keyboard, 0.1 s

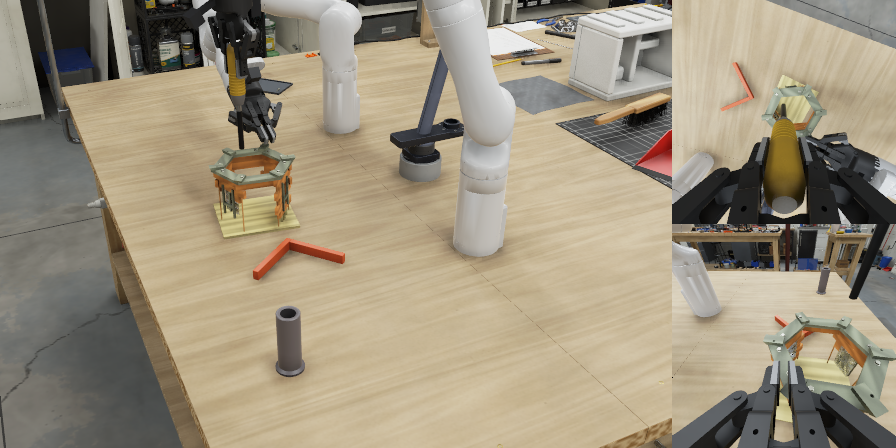R -153 668 1507, 41 42 -81, -89 0 -45, 8. L -189 464 1368, -1 100 0, -66 -1 75, 30. Camera 827, 0 51 86, 100 0 0

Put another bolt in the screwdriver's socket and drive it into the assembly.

R> a5 r5 w15 e1 L> d4 r1 w15 x30
